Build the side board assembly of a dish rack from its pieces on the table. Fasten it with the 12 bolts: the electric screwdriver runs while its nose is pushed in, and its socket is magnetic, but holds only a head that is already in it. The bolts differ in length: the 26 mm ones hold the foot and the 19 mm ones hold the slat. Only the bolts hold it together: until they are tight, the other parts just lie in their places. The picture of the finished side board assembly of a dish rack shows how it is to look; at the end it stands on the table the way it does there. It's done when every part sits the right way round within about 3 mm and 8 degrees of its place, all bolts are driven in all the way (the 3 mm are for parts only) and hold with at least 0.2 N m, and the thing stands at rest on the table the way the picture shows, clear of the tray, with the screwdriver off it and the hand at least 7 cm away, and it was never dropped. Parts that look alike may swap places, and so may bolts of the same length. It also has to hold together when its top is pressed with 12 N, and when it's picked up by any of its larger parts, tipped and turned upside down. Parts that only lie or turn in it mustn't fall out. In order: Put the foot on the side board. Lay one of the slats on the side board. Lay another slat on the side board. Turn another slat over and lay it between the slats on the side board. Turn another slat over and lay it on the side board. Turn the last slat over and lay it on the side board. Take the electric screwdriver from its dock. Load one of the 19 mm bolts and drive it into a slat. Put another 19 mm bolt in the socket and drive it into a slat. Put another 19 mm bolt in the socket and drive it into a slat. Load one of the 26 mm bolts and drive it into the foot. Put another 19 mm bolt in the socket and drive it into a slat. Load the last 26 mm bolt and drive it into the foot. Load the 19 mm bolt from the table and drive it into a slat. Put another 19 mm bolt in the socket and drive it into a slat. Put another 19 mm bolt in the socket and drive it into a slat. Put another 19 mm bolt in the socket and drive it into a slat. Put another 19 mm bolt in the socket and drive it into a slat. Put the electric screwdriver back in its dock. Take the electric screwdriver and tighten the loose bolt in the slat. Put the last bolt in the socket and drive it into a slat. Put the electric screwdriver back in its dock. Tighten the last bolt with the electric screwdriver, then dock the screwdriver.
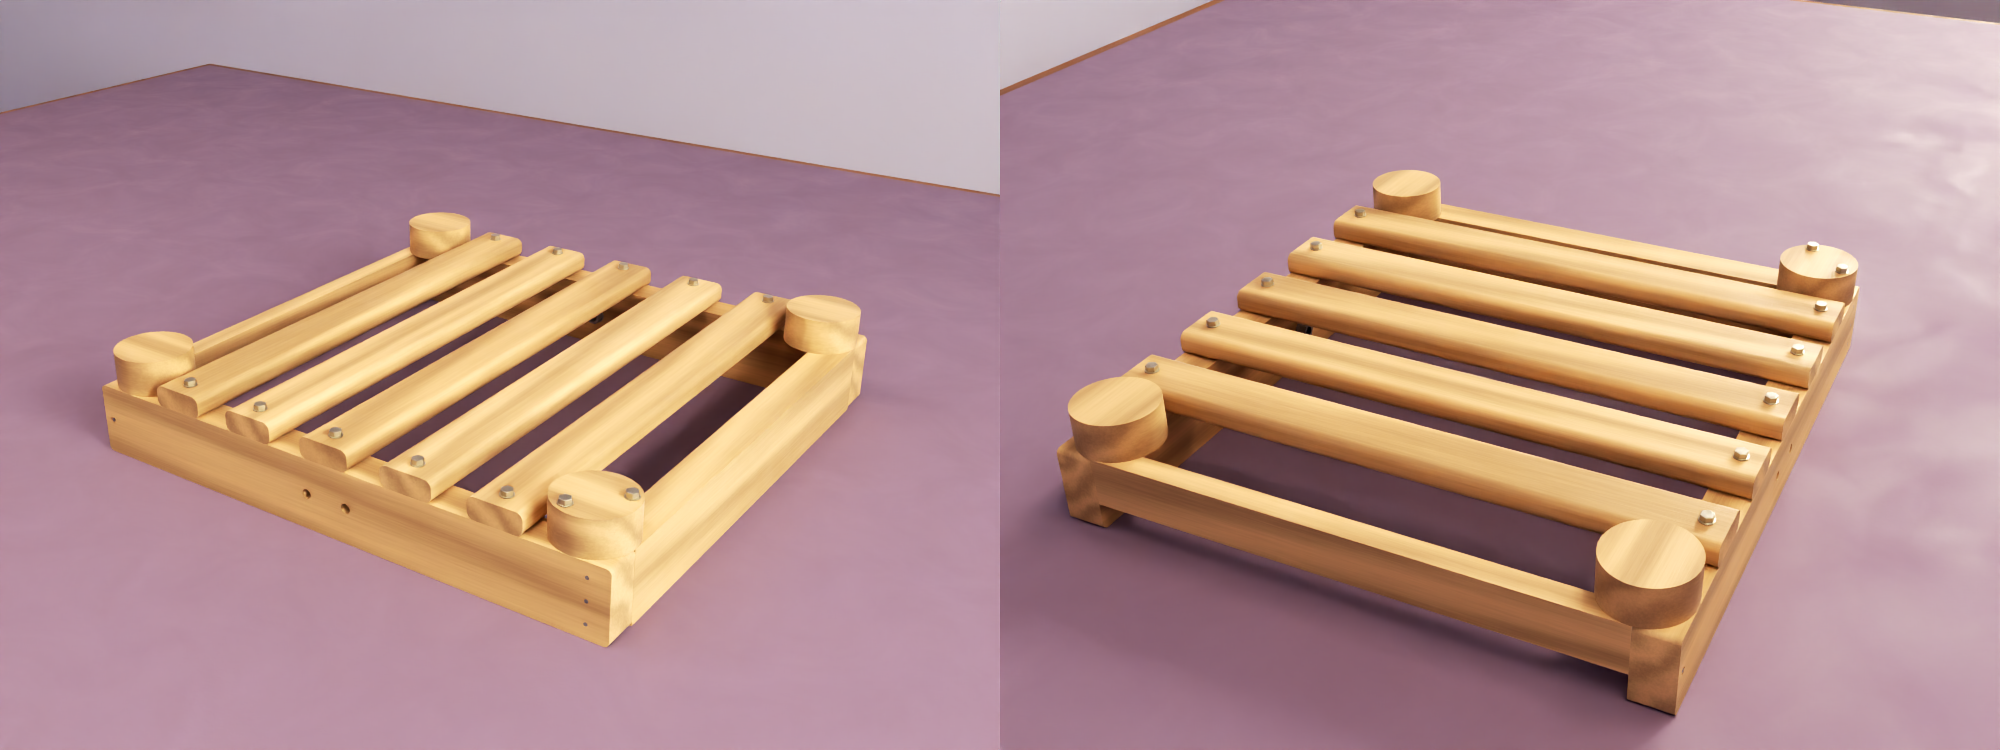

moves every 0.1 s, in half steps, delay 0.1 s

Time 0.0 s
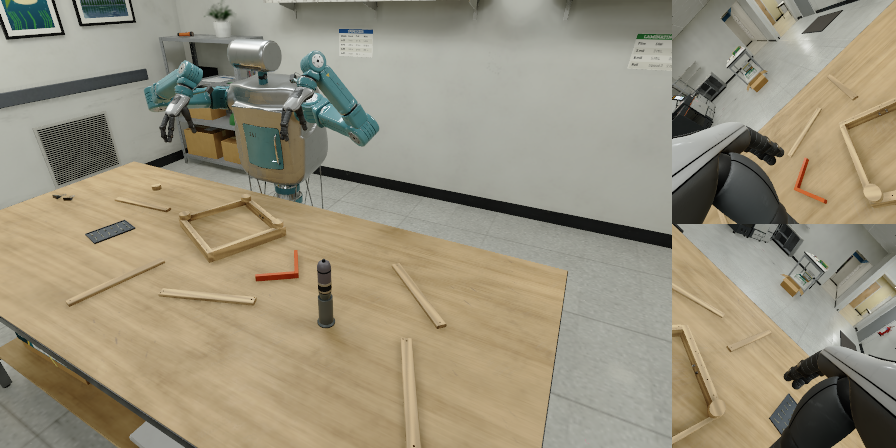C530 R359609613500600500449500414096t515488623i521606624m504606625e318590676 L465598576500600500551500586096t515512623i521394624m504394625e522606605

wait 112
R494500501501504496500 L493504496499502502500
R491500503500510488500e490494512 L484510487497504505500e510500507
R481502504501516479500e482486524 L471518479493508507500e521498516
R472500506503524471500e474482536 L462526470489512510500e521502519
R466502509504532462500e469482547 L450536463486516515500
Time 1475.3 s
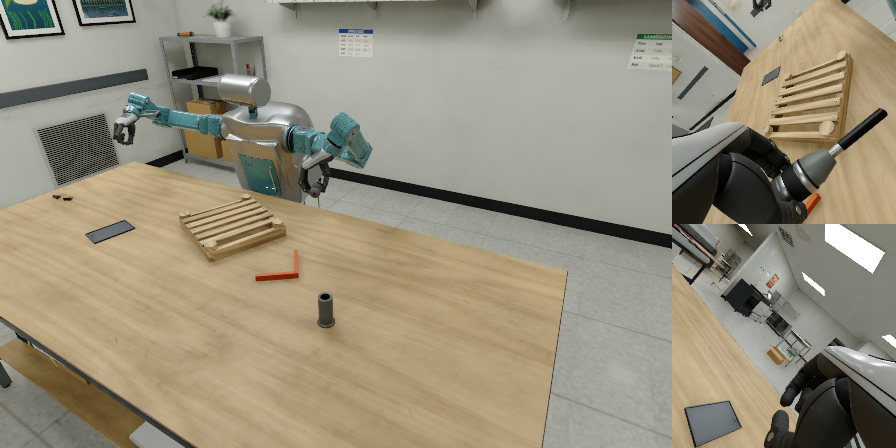C530 R291627637492590458484457411001t518535606i519558607m506544574e291626743 L483637548507599490600492495026t515473624i523432625m506433625e517627603

L517476444467480478500
L517480442464482479500
L518484443463482480500
L518484443462482482500
L518484440462482482500t504463484
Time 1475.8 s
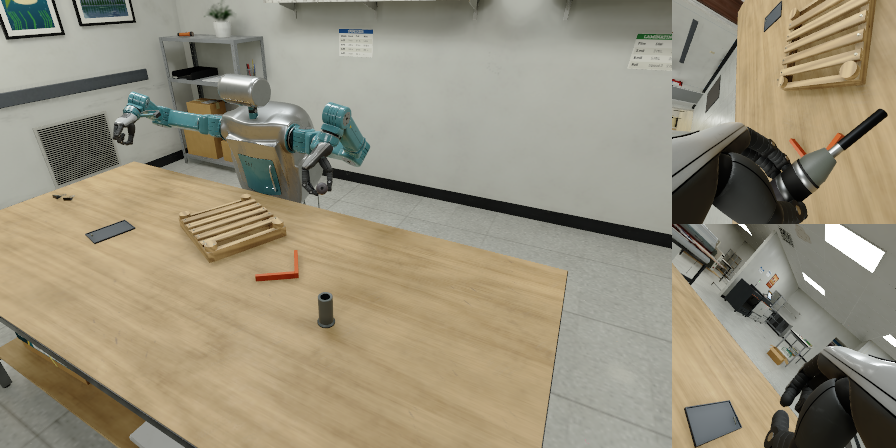C530 R291627637492590458484457411001t518535606i519558607m506544574e291626743 L488630532529589464595476518026t515473624i523432625m506433625e515624602

L519488438460484484500
L519492438459486483500
L521496439458486484500
L519498441458488484500
L518500440458490487500
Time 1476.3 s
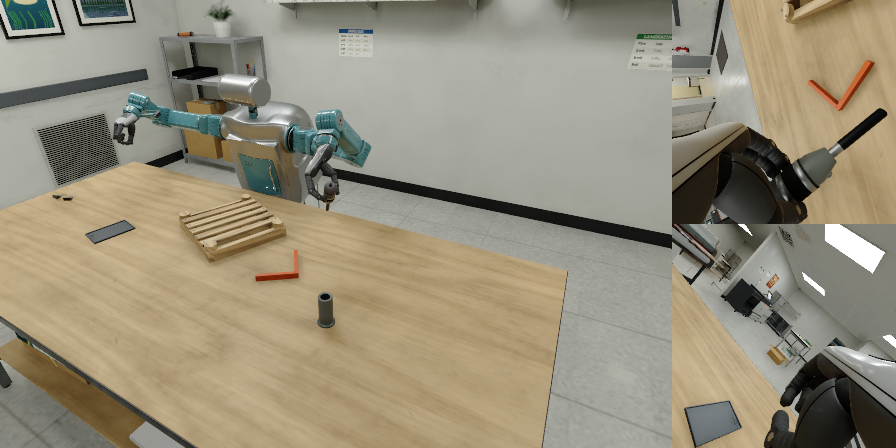C530 R291627637492590458484457411001t518535606i519558607m506544574e291626743 L494627515548566442587473541026t515473624i523432625m506433625e516626603

L519500438458490487500
L520502437456490488500
L517504437456492488500
L520504437456494488500
L523506436456496488500
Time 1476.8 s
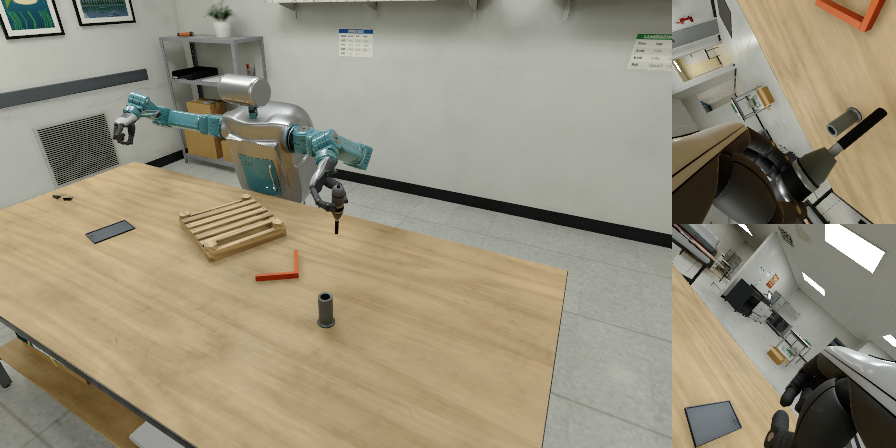C530 R291627637492590458484457411001t518535606i519558607m506544574e291626743 L500626498560535428579483559025t515473624i523432625m506433625e518630604

L521506442459498490500
L516508450463500490500
L511506462472500491500e489512491
L509506472480500494500
L503502485
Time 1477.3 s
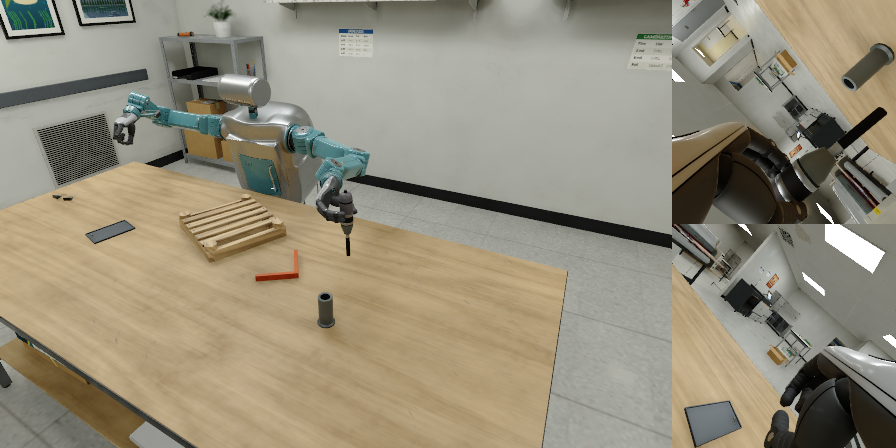C530 R291627637492590458484457411001t518535606i519558607m506544574e291626743 L505626483565504424576498564025t515473624i523432625m506433625e516635602

L501502496497502498500
hold
hold
hold
hold
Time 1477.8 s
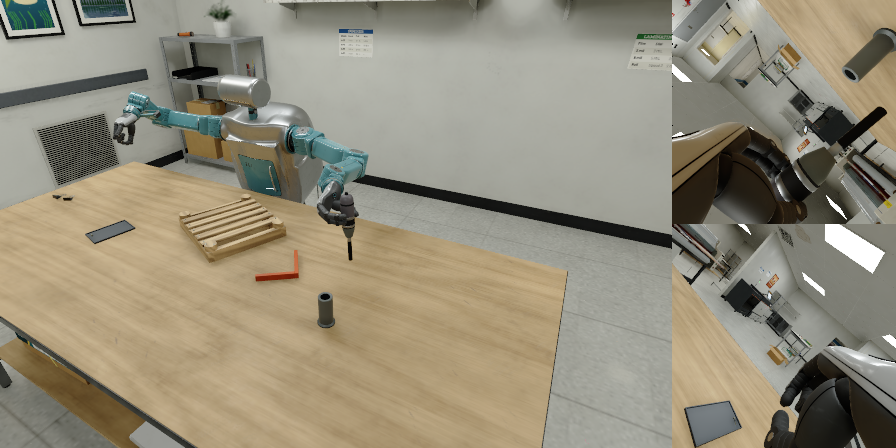C530 R291627637492590458484457411001t518535606i519558607m506544574e291627743 L506626481564499423577499564025t515473624i523432625m506433625e515635601

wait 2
B500502498
Lt505464484 B499512491
B498527479
B498541467
Lt503464484 B498549461
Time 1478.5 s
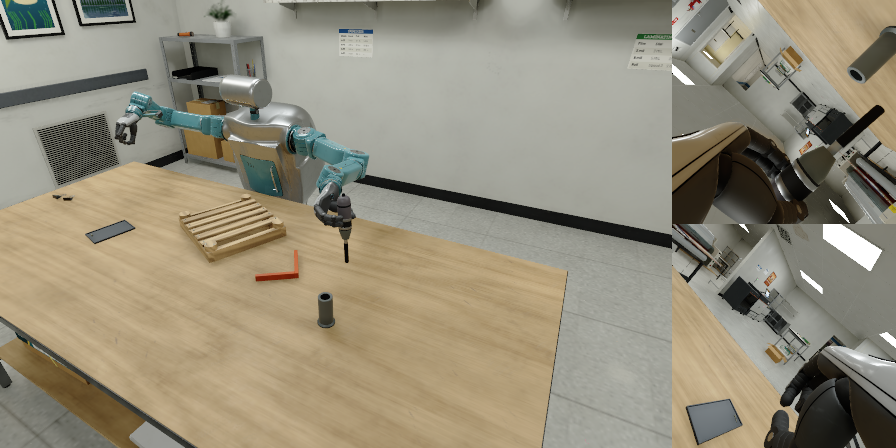C530 R293627639491590458481457412001t518535606i519558607m506544574e297627745 L503626477562499421579499562025t516473624i523432625m506433625e516635596

B498550460
B498544464
B498533473
B499517486
hold
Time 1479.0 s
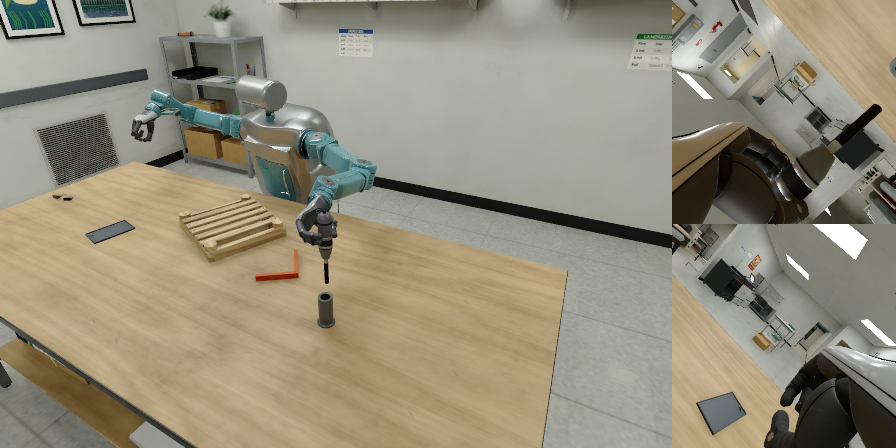C530 R306627646485590460469457415001t518535606i519558607m506544574e323627751 L491627457550500414586499550025t516473624i523432625m506433625e520636573

hold
L499496502t502464485
hold
hold
hold
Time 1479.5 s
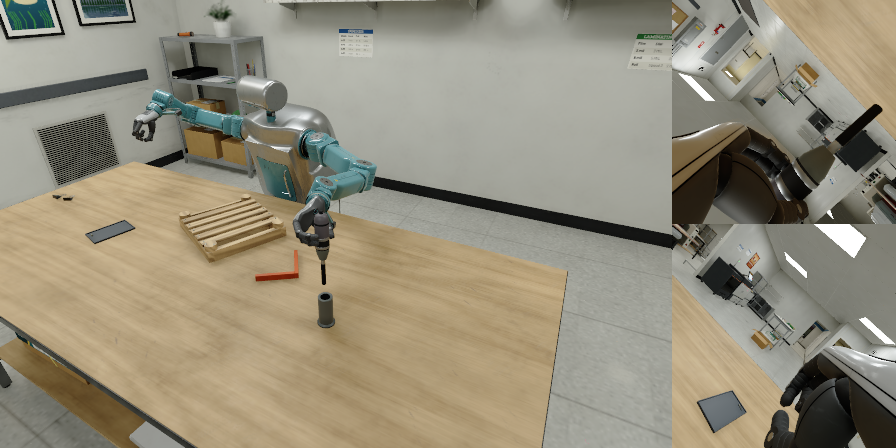C530 R306627647485590460468457415001t518535606i519558607m506544574e324627751 L490626456550499413587499550025t516473624i523432625m506433625e519635573

hold
hold
Lt501464485
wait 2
Li498520493
hold
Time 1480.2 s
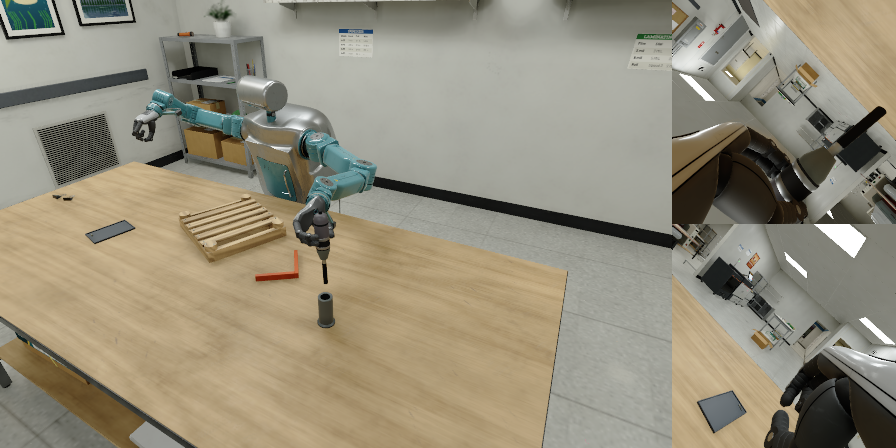C530 R306627647485590460468457415001t518535606i519558607m506544574e324627751 L490626456550499413587499550025t515473624i523432625m506433625e520635572

hold
hold
hold
Lt503464485
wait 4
Lt504464485
hold
hold
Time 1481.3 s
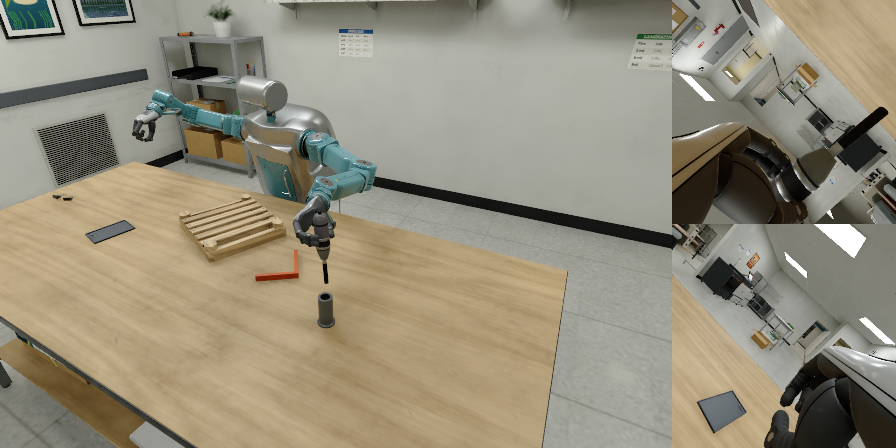C530 R306627647485590460468457415001t518535606i519558607m506544574e324627751 L490626456550499413587499550025t515473624i524433625m506433625e520635572

hold
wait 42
Lt504464485
hold
hold
hold
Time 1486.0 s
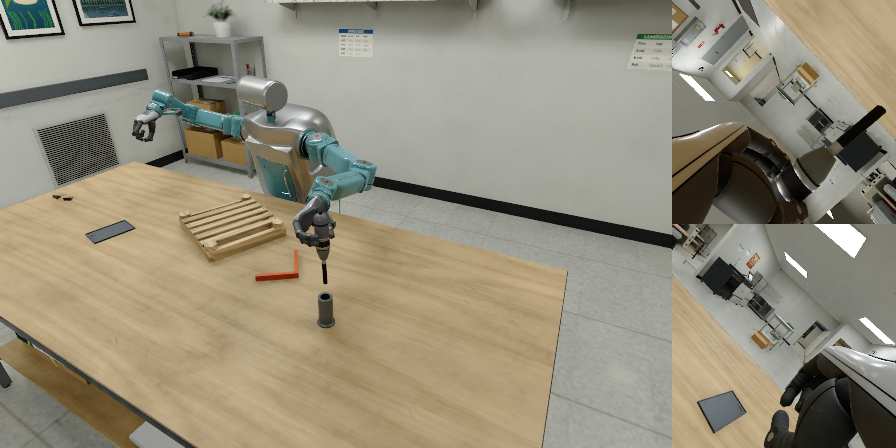C530 R306627647485590460468457415001t518535606i519558607m506544574e324627751 L490626456550499413587499550025t515473624i524432625m506433625e520635572

hold
hold
hold
hold
hold
hold
hold
hold
hold
hold
hold
hold
hold
hold
hold
hold
Lt503464485
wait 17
L500502500
L500508500
L500516500502500501500
L499520502
L501520503502500501500
L501516503
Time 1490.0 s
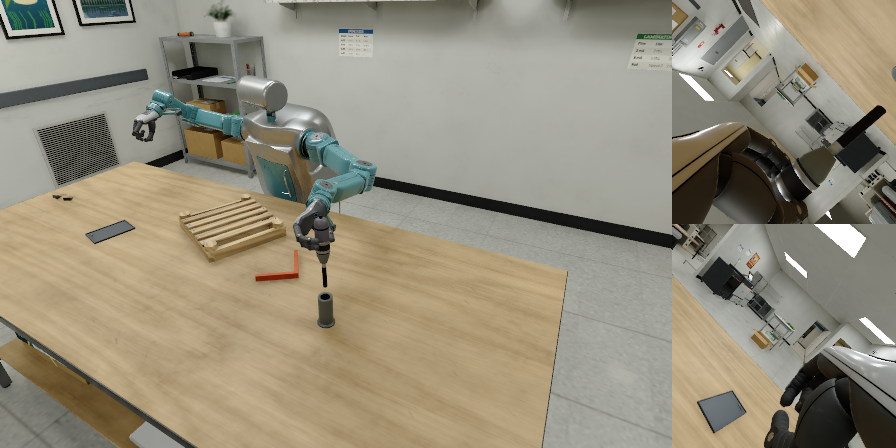C530 R306627647485590460468457415001t518535606i519558607m506544574e324627751 L490630456550500413587499550025t515473624i524432625m506433625e520636573

hold
hold
hold
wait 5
L499502502
L499506502
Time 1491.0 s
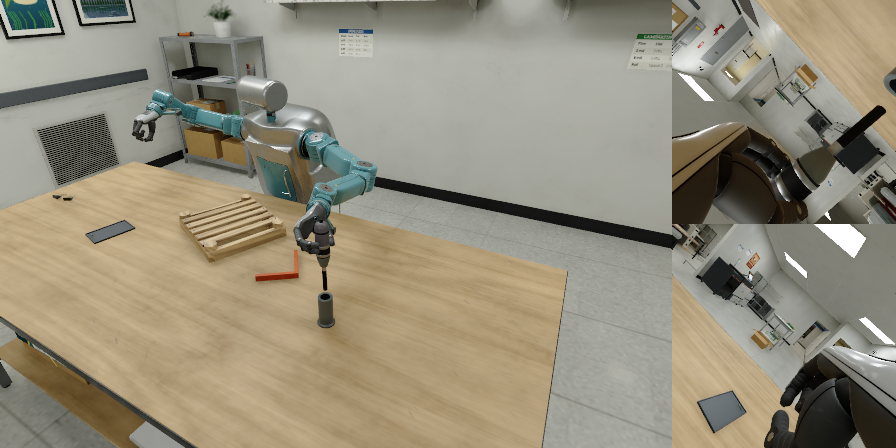C530 R306627647485590460468457415001t518535606i519558607m506544574e324627751 L490632456550501413587499550025t515473624i524432625m506433625e520637573

L500508500
L500510500
L499510502
L499510502
L501510503
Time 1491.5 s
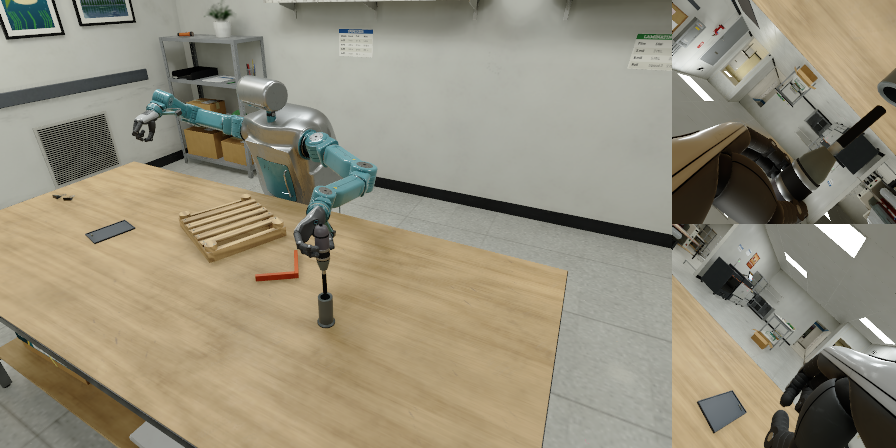C530 R306627647485590460468457415001t518535606i519558607m506544574e324627751 L489634456550501413587499550025t515473624i524432625m506433625e520638573

L499512502
L500510500
L500508500
L500510500
L499510502
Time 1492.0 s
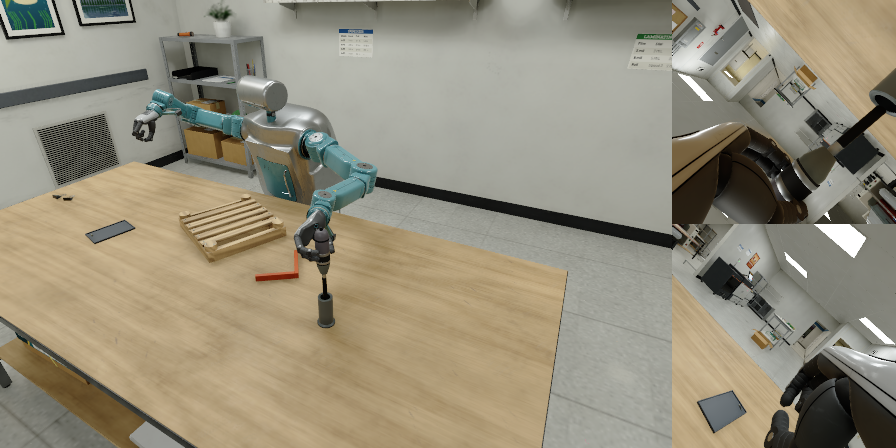C530 R306627647485590460468457415001t518535606i519558607m506544574e324627751 L490637456550501413587499550025t515473624i524432625m506433625e521639573

L499510502
L500510500
L500510500
L500506500
hold
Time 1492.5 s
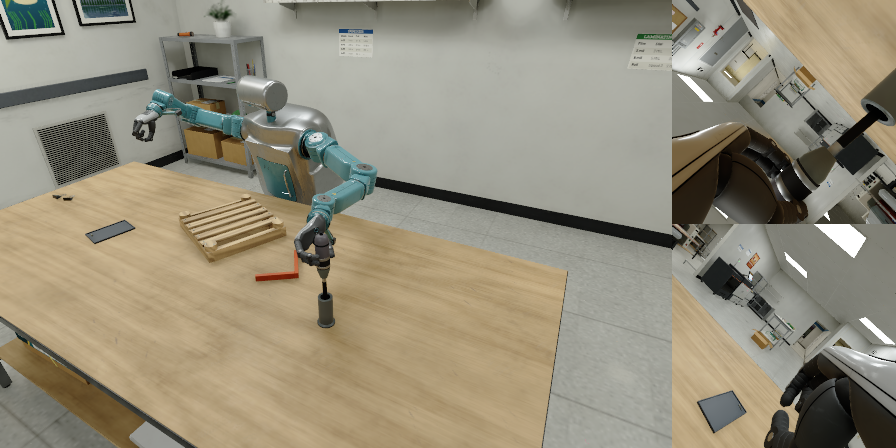C530 R306627647485590460468457415001t518535606i519558607m506544574e324627751 L489641456550501413587499550025t515473624i524432625m506433625e521640573

hold
hold
Lt502465486
hold
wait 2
L499500502
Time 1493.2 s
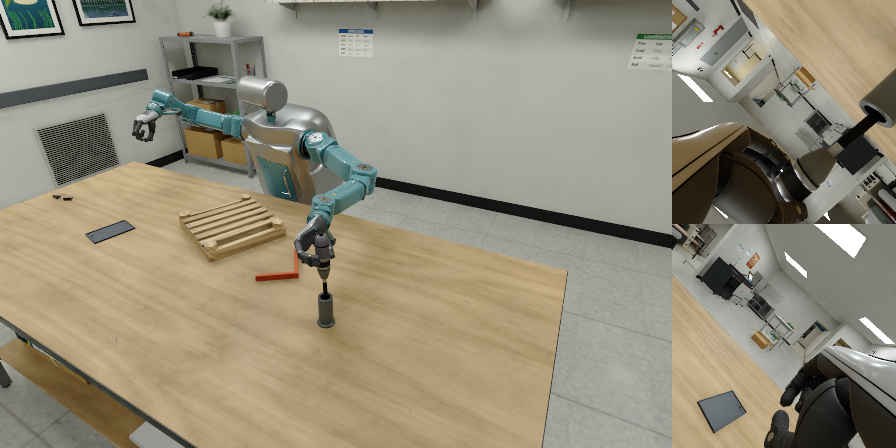C530 R306627647485590460468457415001t518535606i519558607m506544574e324627751 L489641456550501413587499550025t515473624i524433625m506433625e521640573

L499506502
L502510501
L500510500
L499510502
L499510502
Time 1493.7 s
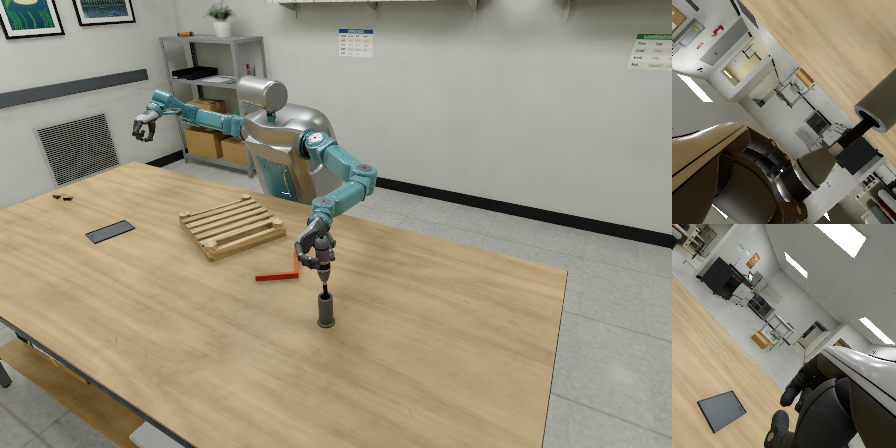C530 R306627647485590460468457415001t518535606i519558607m506544574e324627751 L489643456550501413587499550025t515473624i524433625m506433625e521640573

L502510501
L503510499
L500510500
L500510500
L502510501
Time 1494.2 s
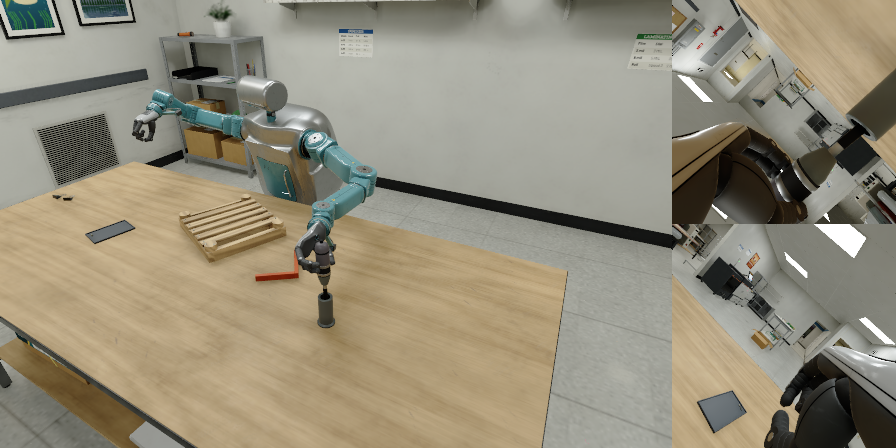C530 R306627647485590460468457415001t518535606i519558607m506544574e324627751 L489646456549501413587499549025t515473624i524433625m506433625e521642574

L502510501
L500510500
L500510500
L500510500t504464486
L500508500
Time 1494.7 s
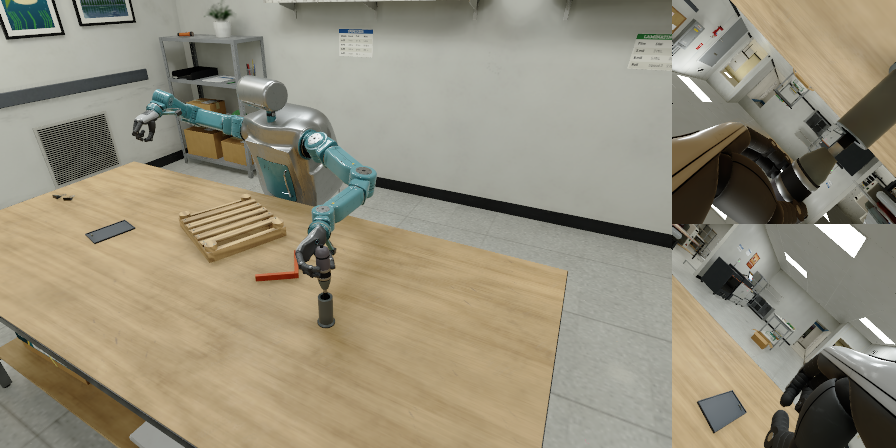C530 R306627647485590460468457415001t518535606i519558607m506544574e324627751 L490649456550501413587499550025t515473624i524433625m506433625e520643574

L499510502
L499510502t503464485
L499510502
L502510501
L502510501
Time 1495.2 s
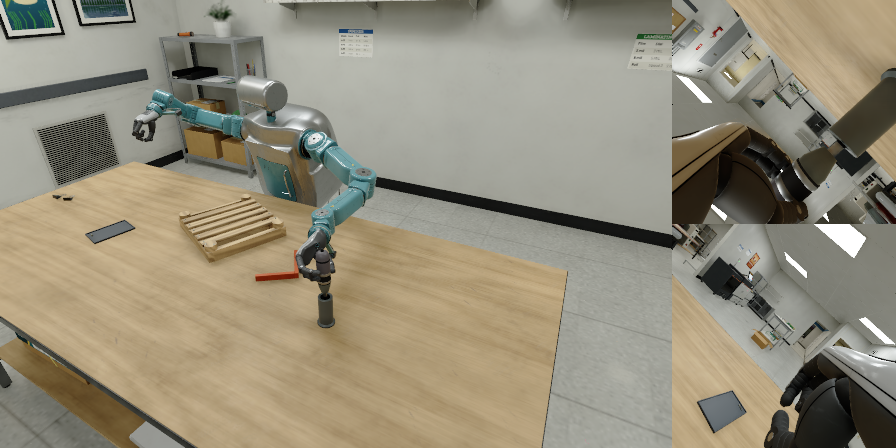C530 R306627647485590460468457415001t518535606i519558607m506544574e324627751 L490652457550501413587499549025t515473624i524433625m506433625e520644574

L500510500
L498510499
L500510500
L500510500
L500510500
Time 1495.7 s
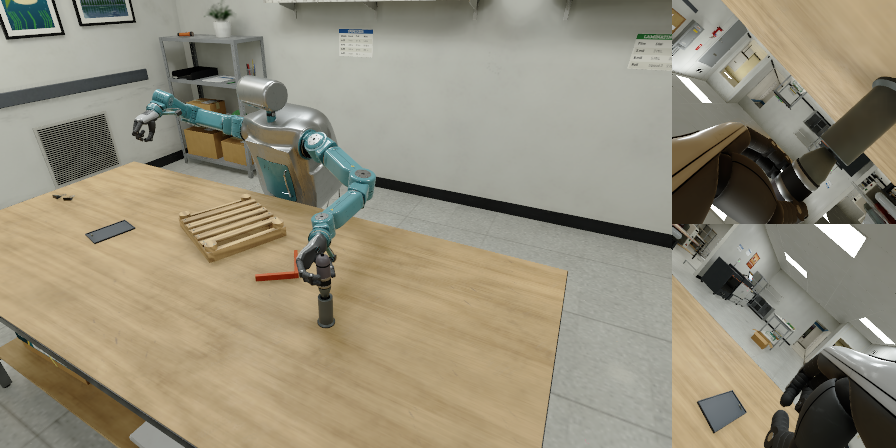C530 R306627647485590460468457415001t518535606i519558607m506544574e324627751 L490655456550501413587499550025t515473624i524433625m506433625e520645574

hold
L500502500
hold
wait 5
Lt502471489i498516494m499515494
Lt501488497i500506498m499506498
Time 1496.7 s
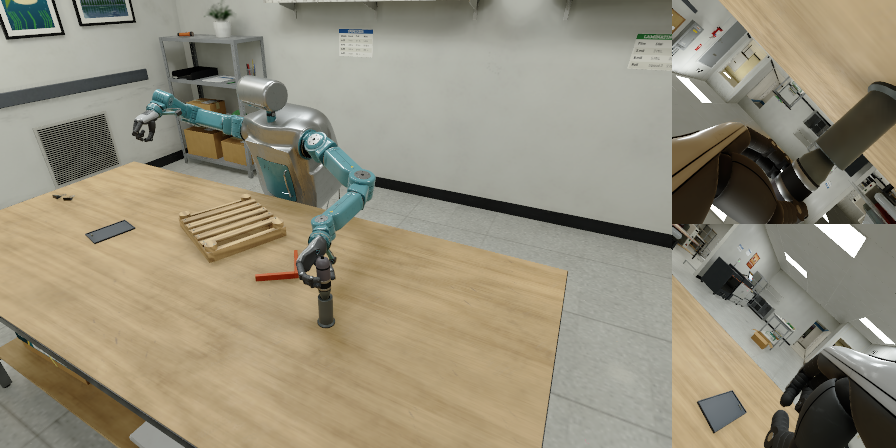C530 R306627647485590460468457415001t518535606i519558607m506544574e324627751 L490657456550501413587499550025t515473624i524433625m506433625e519646574

Lt500501500i500499500m500499500
Lt500501500i500499500
Lt499501500i499498500m500498500
L499500502t499501500i500498500m500498500
Lt499503500i500497500m500497500
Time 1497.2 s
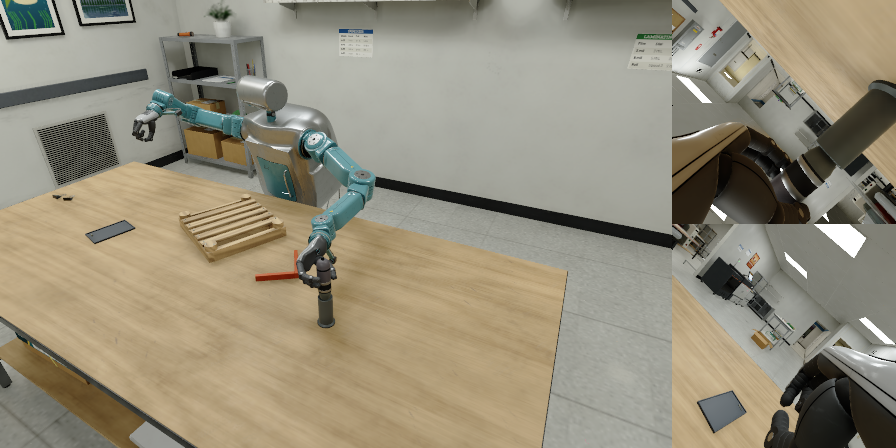C530 R306627647485590460468457415001t518535606i519558607m506544574e324627751 L490657456550501413587499550030t516476624i524430625m506431625e519646574

Lt499510499i500492500m500492500
Lt500514499i500487500m500487500
Lt500515500i500484500m500484500
Li500490500m500490500
Li500496500m500495500
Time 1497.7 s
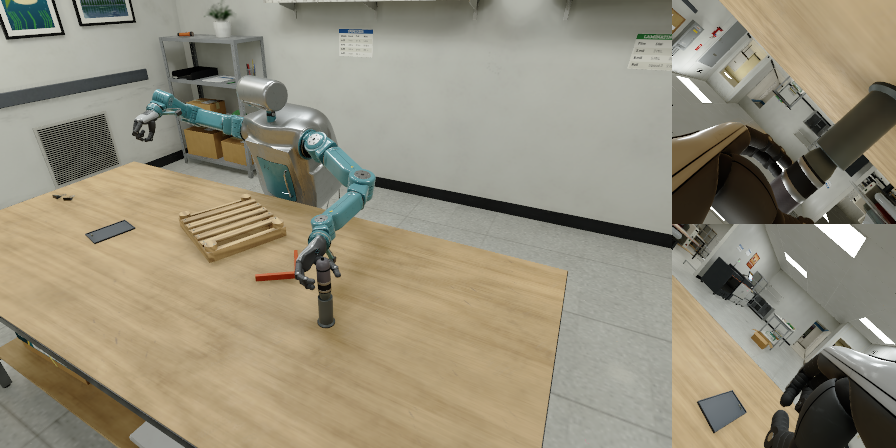C530 R306627647485590460468457415001t518535606i519558607m506544574e324627751 L489657456549501413587499549062t515491624i524414625m506415625e519646574

Lt500501500
hold
Lt500501500i500499500m500498500
Lt500504500i500496500m500495500
Lm500496500
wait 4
L499500504
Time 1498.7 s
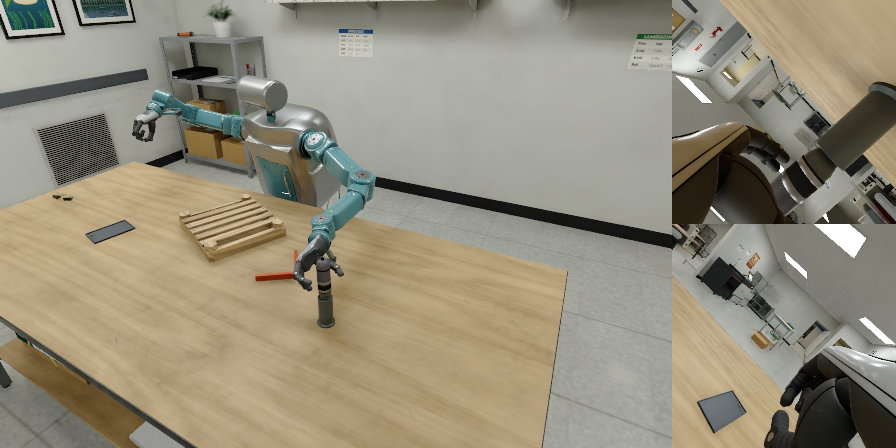C530 R306627647485590460468457415001t518535606i519558607m506544574e324627751 L489657456550501413587499550074t515498624i524409625m506409625e519646574

L496500509
L489500521
L482500531
L476496540
L473488545
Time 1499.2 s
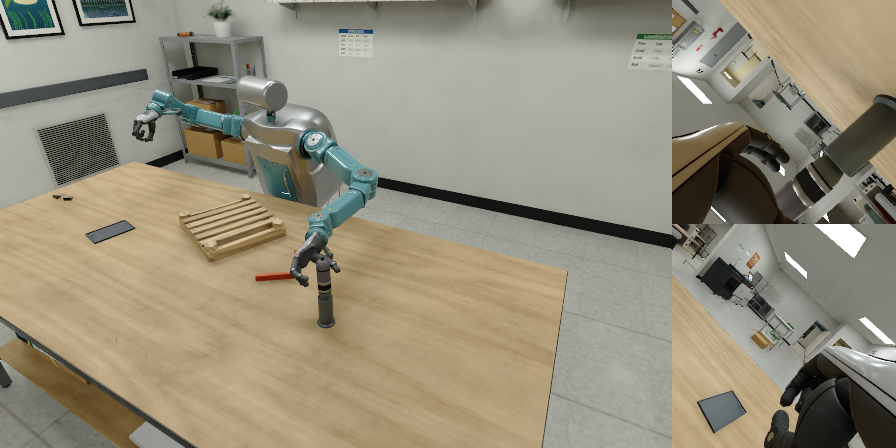C530 R306627647485590460468457415001t518535606i519558607m506544574e324627751 L487657462549501413587499549074t515498624i524409625m506409625e522645575

L473474545
L476456540
L481432533
L486416529
L489414524
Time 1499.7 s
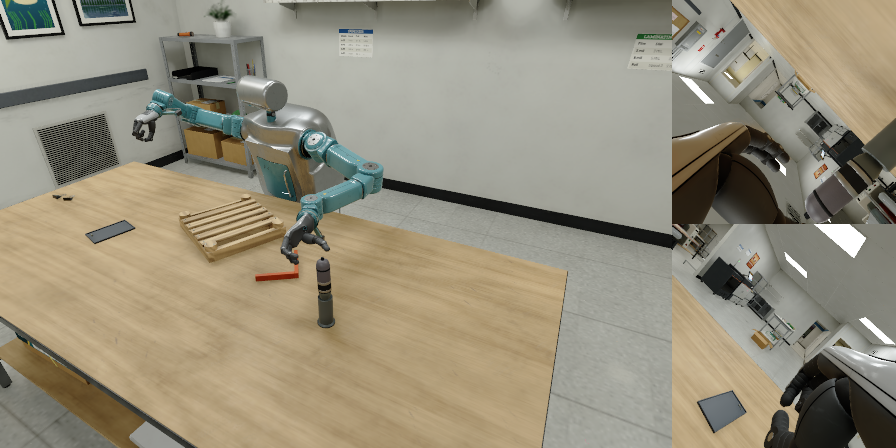C530 R306627647485590460468457415001t518535606i519558607m506544574e324627751 L480645472550501413587499549074t515498624i524409625m506408625e527640578

L488424518
L491442513
L495460508
L498478503
hold
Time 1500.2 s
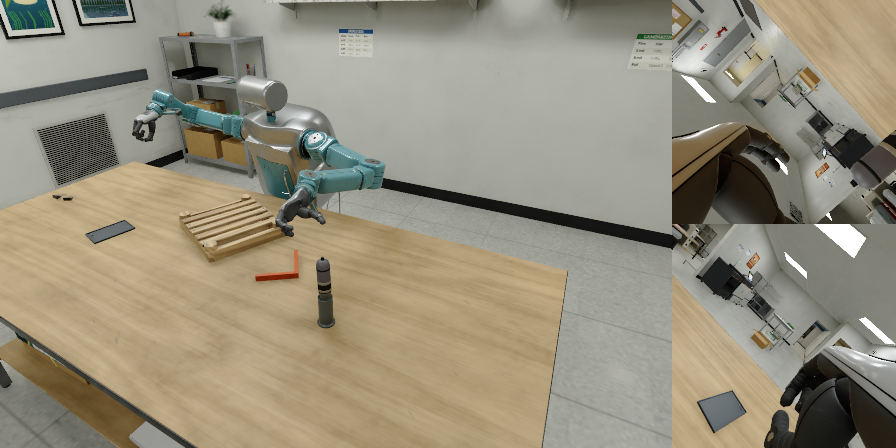C530 R306627647485590460468457415001t518535606i519558607m506544574e324627751 L478629476550501413587499550074t515498624i524409625m506408625e528637578

hold
hold
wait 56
L500500500502500504500t500502500i500499500m500499500
L497498501505500508500
L495496504509500515500t500503500i500497500m500497500
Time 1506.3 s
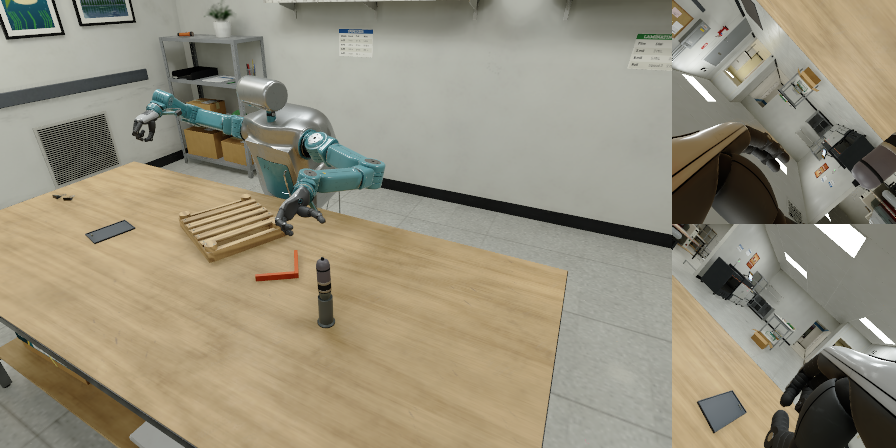C530 R306627647485590460468457415001t518535606i519558607m506544574e324627751 L478629476550503413587500550076t515499624i524408625m506408625e528637578

L493496507514498526500
L493494510517496535500t500503500i500497500m500496500
L491492511523494541500e491490492
L490490512525492545500
L490488512527490546500
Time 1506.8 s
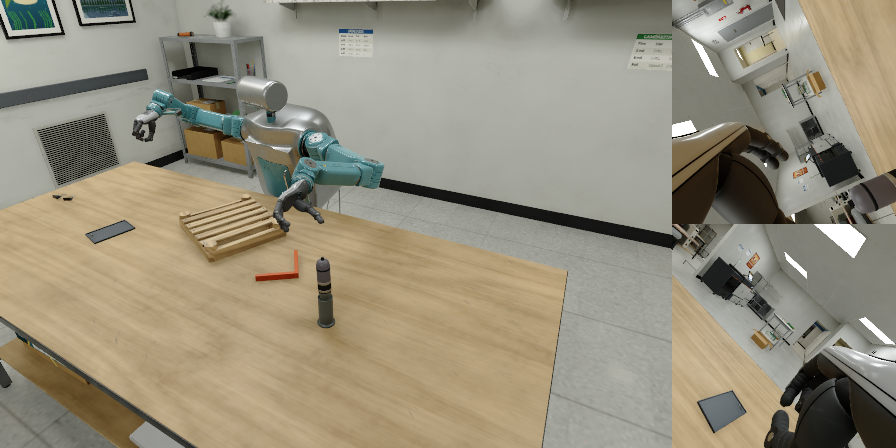C530 R306627647485590460468457415001t518535606i519558607m506544574e324627751 L476628479548530418582517554084t515503624i524405625m507404625e526636577

L492490512528486545500
L491492511528484545500
L491494511529484543500
L492494509530482541500
L493494507530478541500
